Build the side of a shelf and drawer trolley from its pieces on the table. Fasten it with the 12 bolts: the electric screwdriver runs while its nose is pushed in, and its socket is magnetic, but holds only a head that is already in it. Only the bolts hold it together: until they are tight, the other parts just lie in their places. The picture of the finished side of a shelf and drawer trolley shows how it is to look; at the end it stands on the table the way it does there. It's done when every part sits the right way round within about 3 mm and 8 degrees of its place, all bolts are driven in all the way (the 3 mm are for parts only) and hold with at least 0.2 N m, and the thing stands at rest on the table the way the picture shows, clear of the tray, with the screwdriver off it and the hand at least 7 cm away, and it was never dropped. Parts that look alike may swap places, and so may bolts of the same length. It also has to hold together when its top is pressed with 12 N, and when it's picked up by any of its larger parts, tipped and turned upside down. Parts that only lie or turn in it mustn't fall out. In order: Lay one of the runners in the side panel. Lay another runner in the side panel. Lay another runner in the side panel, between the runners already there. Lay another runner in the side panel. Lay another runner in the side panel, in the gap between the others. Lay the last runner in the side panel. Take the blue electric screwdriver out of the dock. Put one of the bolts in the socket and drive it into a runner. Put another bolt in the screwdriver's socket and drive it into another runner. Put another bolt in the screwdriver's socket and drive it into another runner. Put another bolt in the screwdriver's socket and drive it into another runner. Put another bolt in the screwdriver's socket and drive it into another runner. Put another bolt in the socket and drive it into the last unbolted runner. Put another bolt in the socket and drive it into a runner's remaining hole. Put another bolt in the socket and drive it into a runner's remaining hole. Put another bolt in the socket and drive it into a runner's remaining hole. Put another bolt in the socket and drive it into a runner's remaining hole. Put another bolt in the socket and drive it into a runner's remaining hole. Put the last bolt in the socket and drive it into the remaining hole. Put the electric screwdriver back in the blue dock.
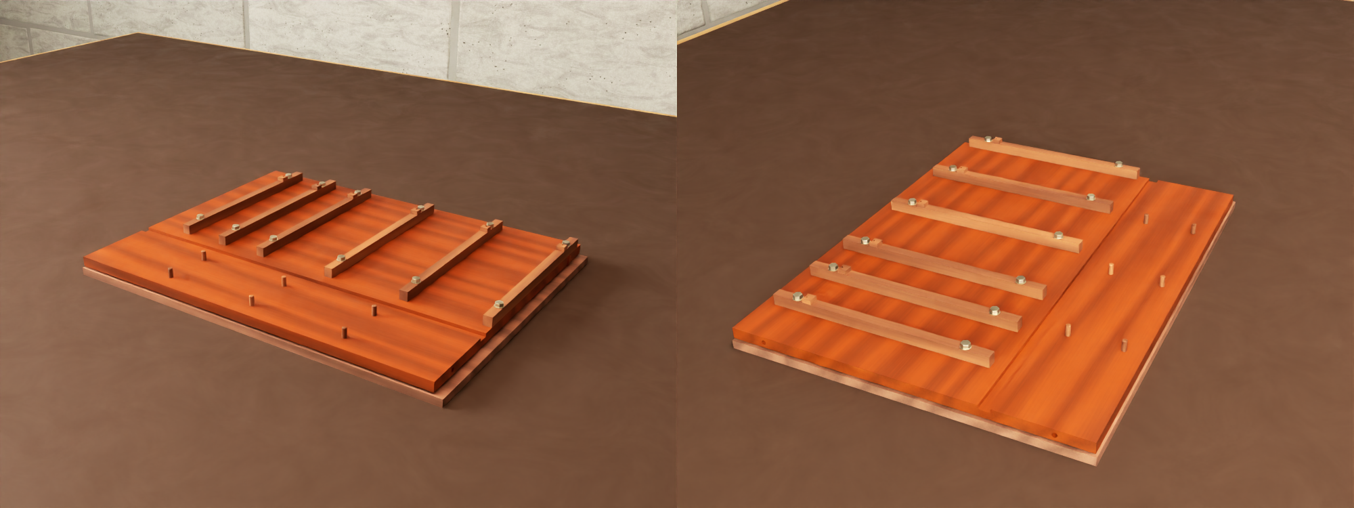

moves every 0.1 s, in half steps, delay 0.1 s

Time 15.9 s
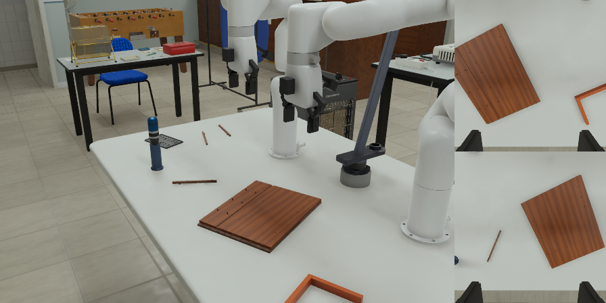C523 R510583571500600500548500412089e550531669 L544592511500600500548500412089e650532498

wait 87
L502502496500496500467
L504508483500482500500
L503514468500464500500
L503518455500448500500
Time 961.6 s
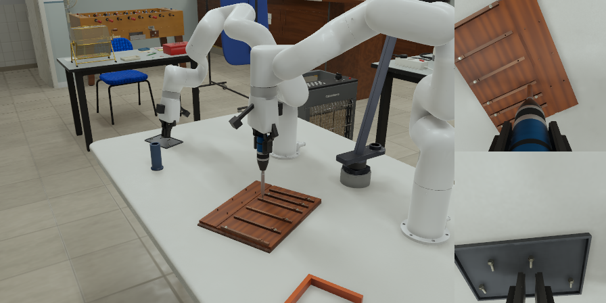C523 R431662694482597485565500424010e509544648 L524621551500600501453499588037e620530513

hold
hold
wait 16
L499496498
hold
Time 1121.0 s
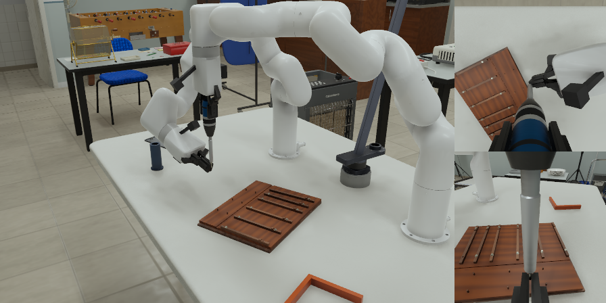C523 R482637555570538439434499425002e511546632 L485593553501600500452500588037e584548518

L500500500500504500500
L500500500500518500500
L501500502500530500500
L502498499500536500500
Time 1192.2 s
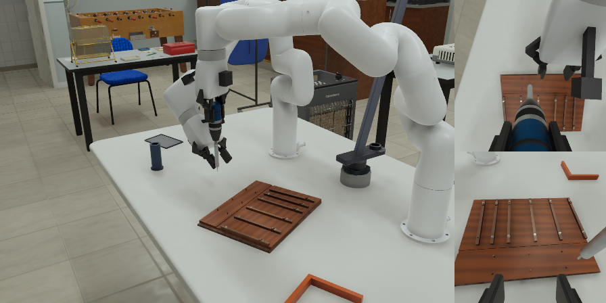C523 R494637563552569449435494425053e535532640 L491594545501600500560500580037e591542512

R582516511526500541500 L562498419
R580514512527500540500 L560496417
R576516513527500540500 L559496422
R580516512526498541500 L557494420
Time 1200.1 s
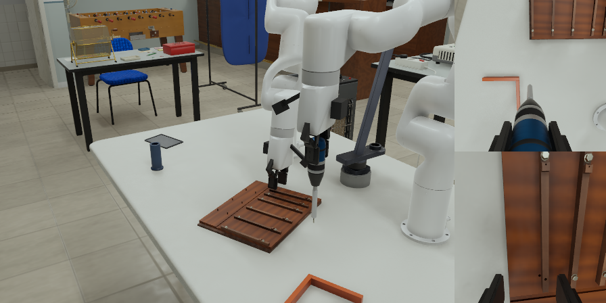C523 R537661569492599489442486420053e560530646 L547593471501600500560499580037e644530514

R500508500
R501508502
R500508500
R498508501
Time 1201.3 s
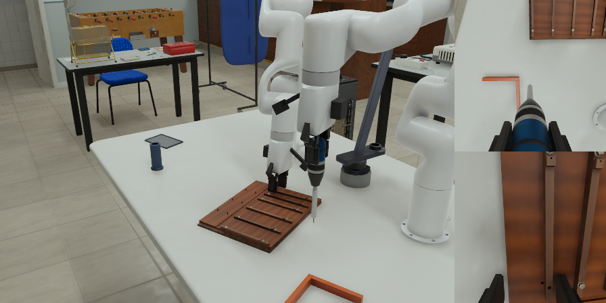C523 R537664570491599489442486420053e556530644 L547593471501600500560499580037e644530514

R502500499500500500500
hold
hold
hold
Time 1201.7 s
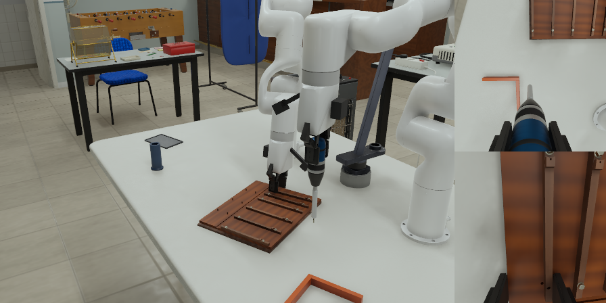C523 R537664569492599489442487419044e556530644 L547593471501600500560499580037e644530514

hold
R500500500500500500505
hold
hold
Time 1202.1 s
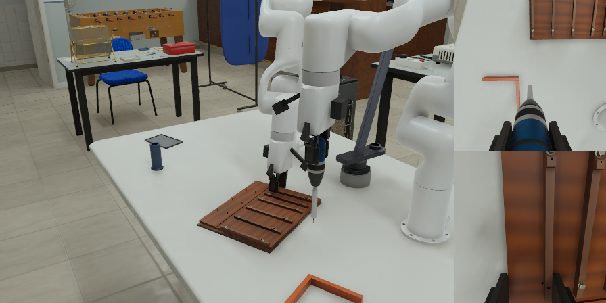C523 R537664570492599489442487419043e556530644 L547593471501600500560499580037e644530514

hold
hold
hold
hold
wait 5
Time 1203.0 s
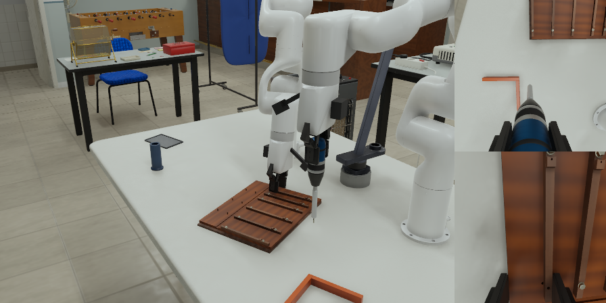C523 R537664570492599490442487419043e556530644 L547593471501600500560499580037e644530514

hold
hold
hold
hold
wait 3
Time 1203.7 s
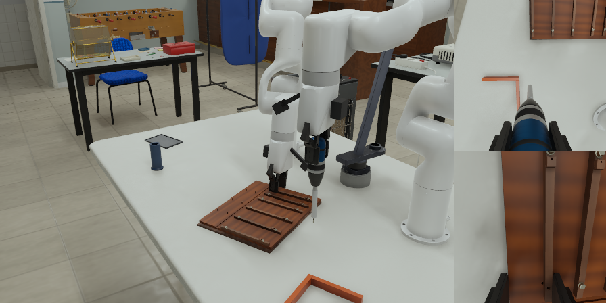C523 R537664570492599490442487419043e556530644 L547593471501600500560499580037e644530514

hold
hold
hold
hold
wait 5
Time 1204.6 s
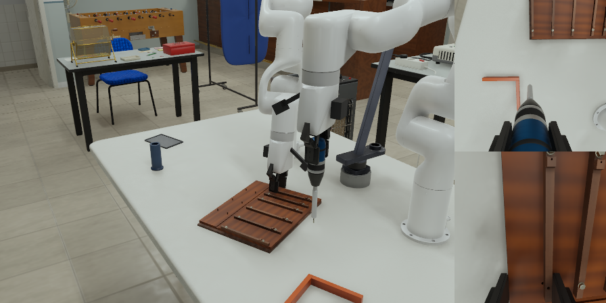C523 R537664570492599490442487419043e556530644 L547593471501600500560499580037e644530514

hold
hold
hold
hold
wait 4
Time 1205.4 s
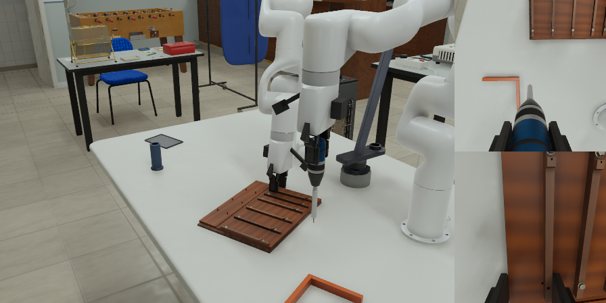C523 R537664570492599490442487419043e556530644 L547593471501600500560499580037e644530514

hold
hold
hold
hold
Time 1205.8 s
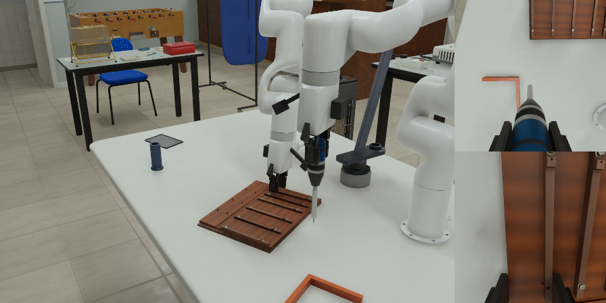C523 R538664570492599490442487419043e556530644 L547593471501600500560499580037e644530514

hold
hold
hold
hold
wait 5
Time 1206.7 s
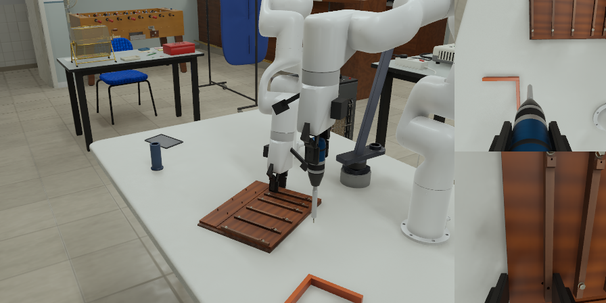C523 R538664570492599490442487419043e556530644 L547593471501600500560499580037e644530514

hold
hold
hold
hold
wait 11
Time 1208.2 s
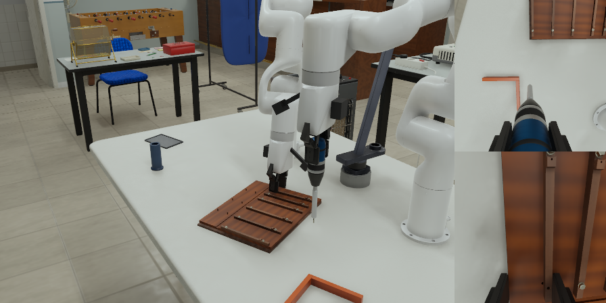C523 R538664570492599490442487419043e556530644 L547593471501600500560499580037e644530514

hold
hold
hold
hold
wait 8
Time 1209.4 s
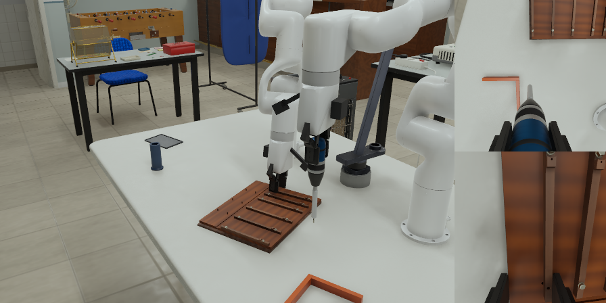C523 R538664570492599490442487419043e556530644 L547593471501600500560499580037e644530514

hold
hold
hold
hold
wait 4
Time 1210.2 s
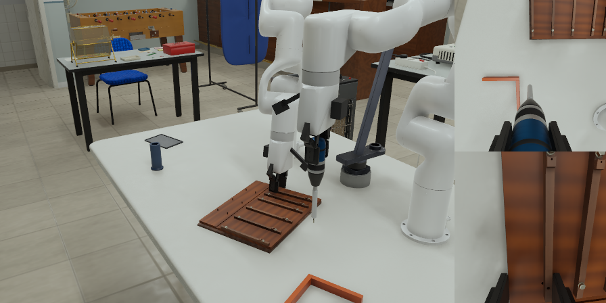C523 R538664570492599490442487419043e556530644 L547593471501600500560499580037e644530514

hold
hold
hold
hold
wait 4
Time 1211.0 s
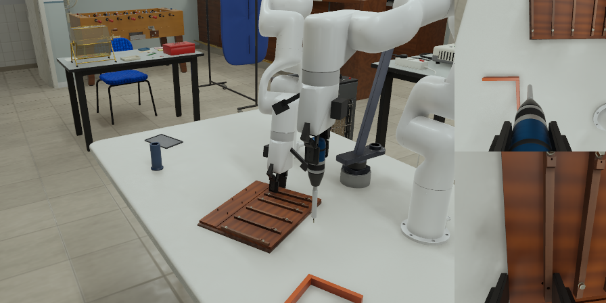C523 R538664570492599490442487419043e556530644 L547593471501600500560499580037e644530514

hold
hold
hold
hold
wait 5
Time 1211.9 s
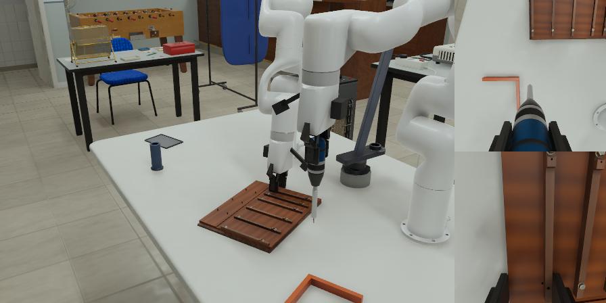C523 R538664570492599490442487419043e556530644 L547593471501600500560499580037e644530514

hold
hold
hold
hold
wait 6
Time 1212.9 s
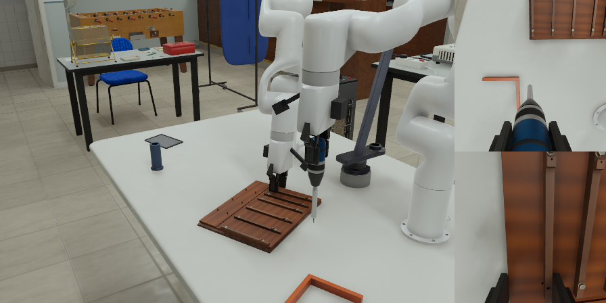C523 R538664570492599490442487419043e556530644 L547593471501600500560499580037e644530514

hold
hold
hold
hold
hold
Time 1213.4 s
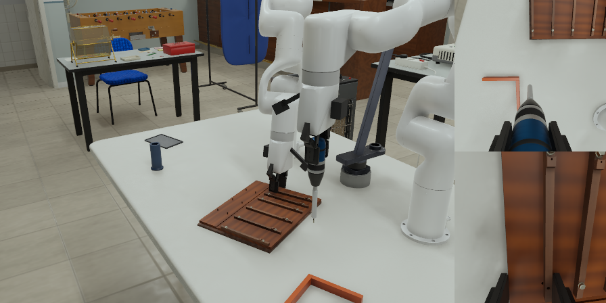C523 R538664570492599490442487419043e556530644 L547593471501600500560499580037e644530514

hold
hold
hold
hold
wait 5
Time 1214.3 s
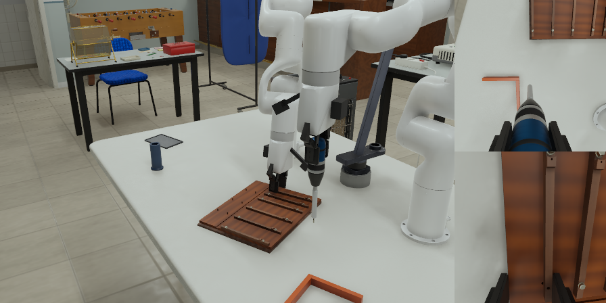C523 R538664570492599490442487419043e556530644 L547593471501600500560499580037e644530514

hold
hold
hold
hold
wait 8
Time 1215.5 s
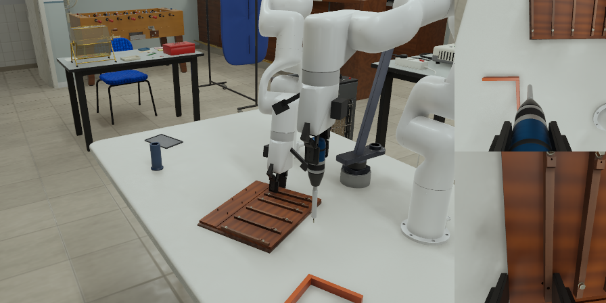C523 R538664570492599490442487419043e556530644 L547593471501600500560499580037e644530514

hold
hold
hold
hold
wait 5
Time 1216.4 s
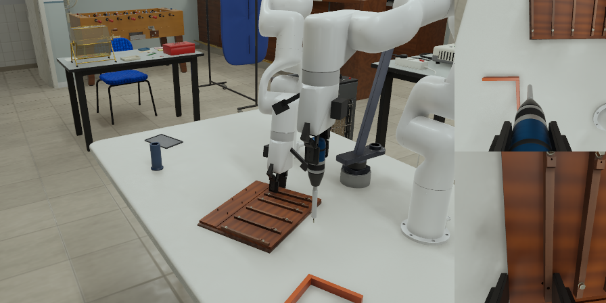C523 R538664570492599490442487419043e556530644 L547593471501600500560499580037e644530514

hold
hold
hold
hold
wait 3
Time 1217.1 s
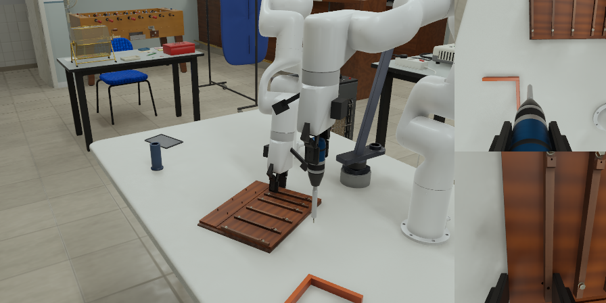C523 R538664570492599490442487419043e556530644 L547593471501600500560499580037e644530514

hold
hold
hold
hold
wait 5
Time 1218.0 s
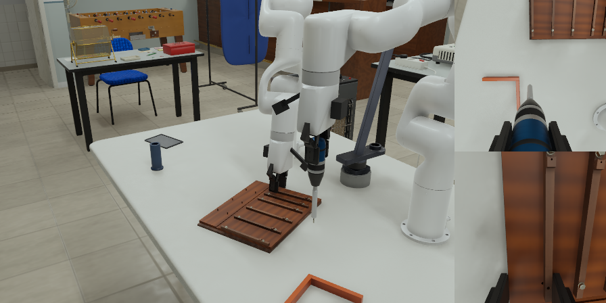C523 R538664570492599490442487419043e556530644 L547593471501600500560499580037e644530514

hold
hold
hold
hold
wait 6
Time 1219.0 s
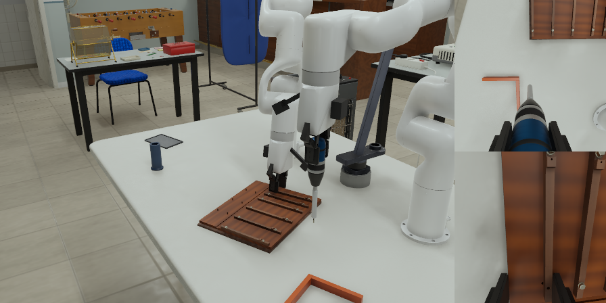C523 R538664570492599490442487419043e556530644 L547593471501600500560499580037e644530514

hold
hold
hold
hold
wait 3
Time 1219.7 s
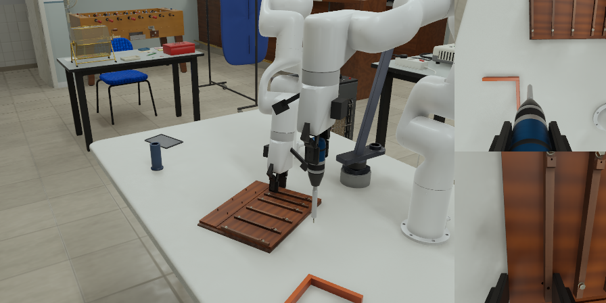C523 R538664570492599490442487419043e556530644 L547593471501600500560499580037e644530514

hold
hold
hold
hold
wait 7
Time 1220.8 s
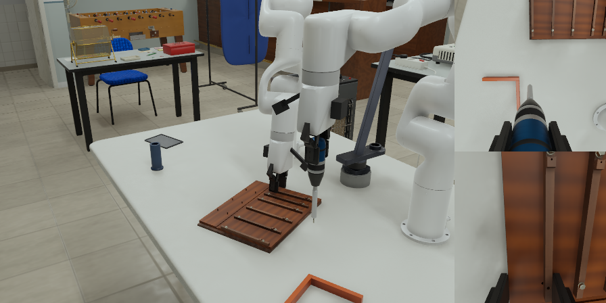C523 R538664570492599490442487419043e556530644 L547593471501600500560499580037e644530514

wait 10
R500502500500500500514
R500502500500500500504
hold
hold
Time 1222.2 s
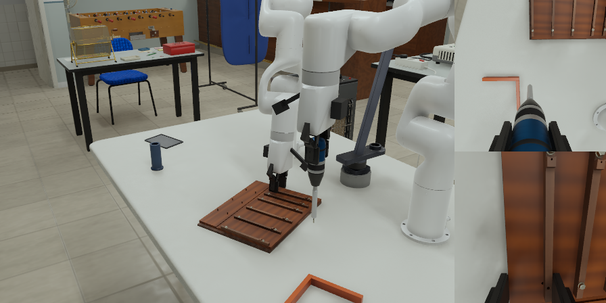C523 R538664570492599490442487419045e556530644 L547593471501600500560499580037e644530514

hold
hold
hold
hold
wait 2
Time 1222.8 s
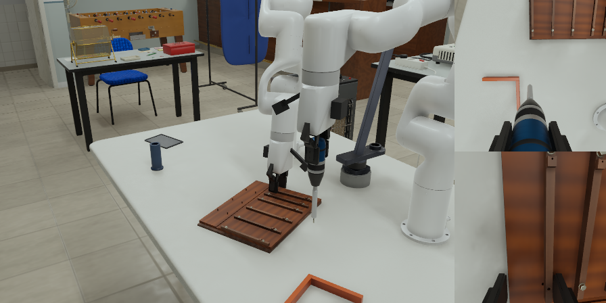C523 R538664570492599490442487419047e556530644 L547593471501600500560499580037e644530514

hold
hold
hold
hold
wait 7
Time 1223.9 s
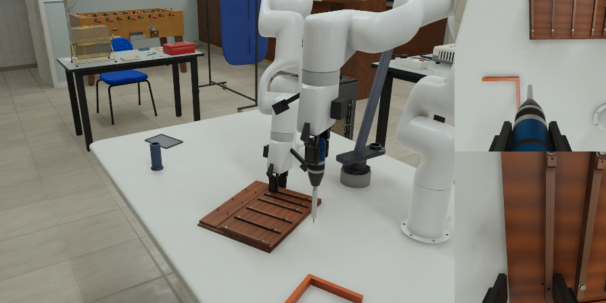C523 R538664570492599490442487419047e556530644 L547593471501600500560499580037e644530514

hold
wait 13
R500498500500500500490
hold
hold
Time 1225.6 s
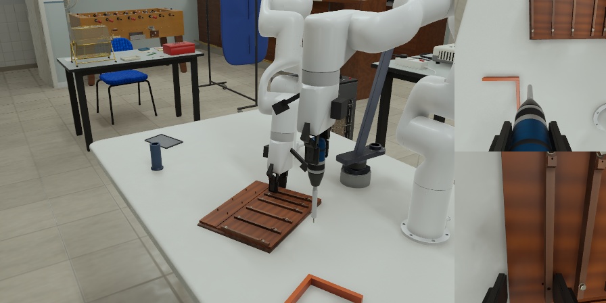C523 R538664570492599490442487419047e556530644 L547593471501600500560499580037e644530514

hold
hold
hold
hold
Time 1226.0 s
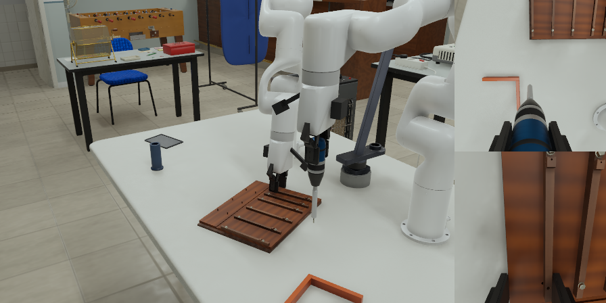C523 R538664570492599490442487419043e556530644 L547593471501600500560499580037e644530514

R499502498500500500504
hold
hold
hold
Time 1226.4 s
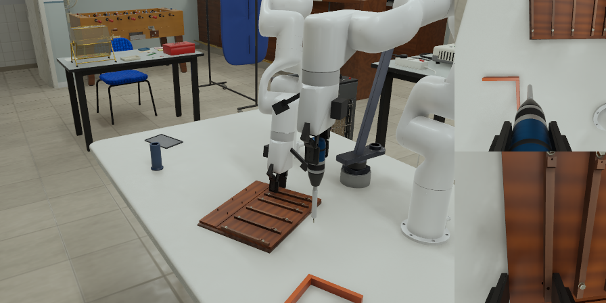C523 R538664570492599490442487419043e556530644 L547593471501600500560499580037e644530514

hold
hold
hold
hold
hold
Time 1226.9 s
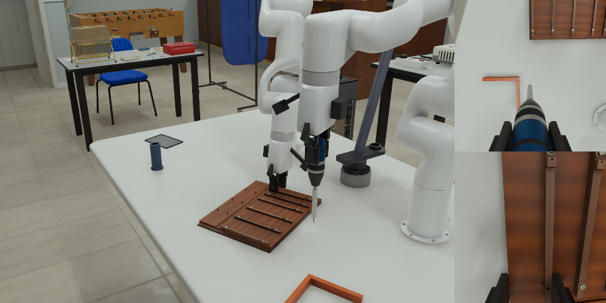C523 R538664570492599490442487419042e556530644 L547593471501600500560499580037e644530514

hold
hold
hold
hold
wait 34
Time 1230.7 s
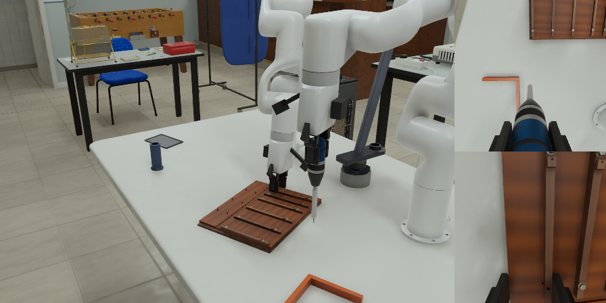C523 R538664570492599490442487419042e556530644 L547593471501600500560499580037e644530514

hold
hold
hold
hold
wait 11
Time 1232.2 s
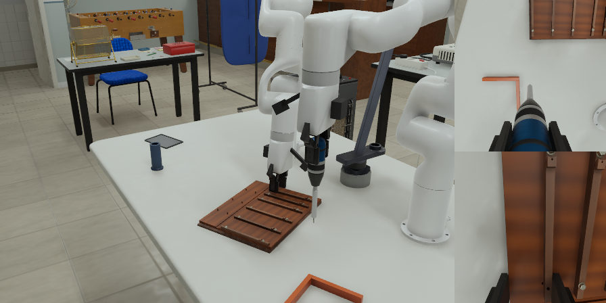C523 R538664570492599490442487419042e556530644 L547593471501600500560499580037e644530514

hold
hold
hold
hold
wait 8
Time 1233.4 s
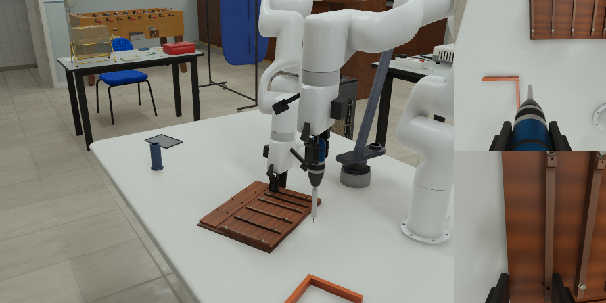C523 R538664570492599490442487419042e556530644 L547593471501600500560499580037e644530514

hold
hold
hold
hold
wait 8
